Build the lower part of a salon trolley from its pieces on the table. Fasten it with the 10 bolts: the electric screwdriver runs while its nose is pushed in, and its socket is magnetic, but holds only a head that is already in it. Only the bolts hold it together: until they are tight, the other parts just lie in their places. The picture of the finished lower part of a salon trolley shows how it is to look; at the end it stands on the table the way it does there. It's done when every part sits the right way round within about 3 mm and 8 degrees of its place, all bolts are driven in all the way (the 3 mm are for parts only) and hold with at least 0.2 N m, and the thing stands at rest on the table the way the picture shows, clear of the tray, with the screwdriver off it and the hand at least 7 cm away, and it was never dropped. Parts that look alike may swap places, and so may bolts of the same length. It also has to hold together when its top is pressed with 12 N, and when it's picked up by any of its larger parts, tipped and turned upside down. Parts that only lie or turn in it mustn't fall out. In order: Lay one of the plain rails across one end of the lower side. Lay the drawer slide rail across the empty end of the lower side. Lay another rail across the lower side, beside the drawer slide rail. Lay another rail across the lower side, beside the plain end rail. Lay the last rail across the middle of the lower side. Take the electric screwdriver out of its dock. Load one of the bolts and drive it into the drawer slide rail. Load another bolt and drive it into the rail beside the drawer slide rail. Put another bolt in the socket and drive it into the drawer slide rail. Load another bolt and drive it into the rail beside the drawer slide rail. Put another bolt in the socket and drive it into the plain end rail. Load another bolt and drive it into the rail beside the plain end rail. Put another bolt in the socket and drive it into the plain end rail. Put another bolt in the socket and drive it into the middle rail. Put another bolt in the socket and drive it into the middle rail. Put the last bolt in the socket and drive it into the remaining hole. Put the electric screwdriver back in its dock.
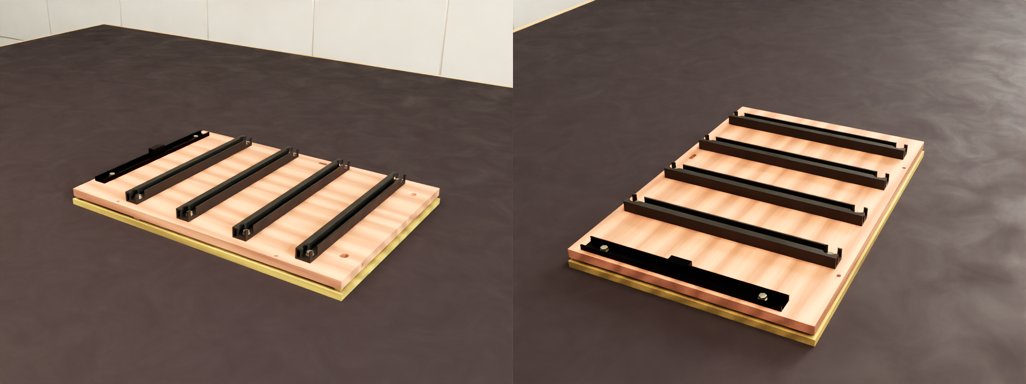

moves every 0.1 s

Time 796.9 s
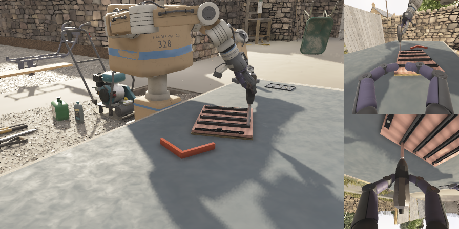C519 R571567518554582517470500595022t500481645i500520645e478508512 L586581598478500402402500522012t500515630i500486630e596542709

R498504501
hold
hold
R497504501
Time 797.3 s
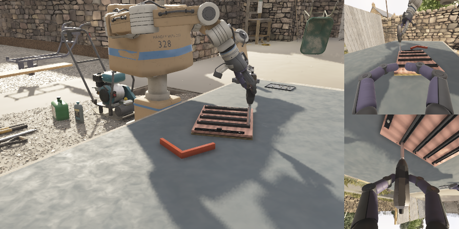C519 R571567518554582517470500595022t500481645i500520645e479508512 L586581598478500402402500522012t500515630i500486630e596542709

hold
Ri500456473
Rt500532483
R498505501
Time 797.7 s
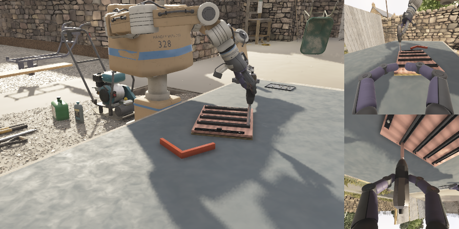C519 R571568518554582517470500595022t500481645i500520645e478508512 L586581598478500402402500522012t500515630i500486630e596542709

hold
hold
hold
hold
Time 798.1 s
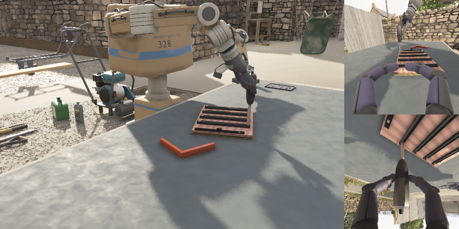C519 R571568518554582517470500595022t500481645i500520645e478508512 L586581598478500402402500522012t500515630i500486630e596542709

hold
Re509526503
hold
Rt500532483
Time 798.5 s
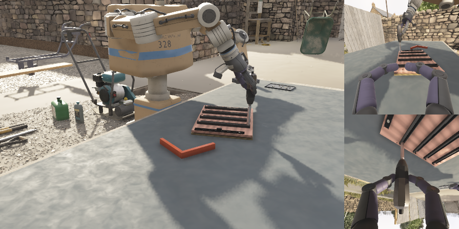C519 R571568518554582517470500595022t500481645i500520645e480514513 L586581598478500402402500522012t500515630i500486630e596543709

R497504501
hold
R497503501500501501500
R497500501500503501500
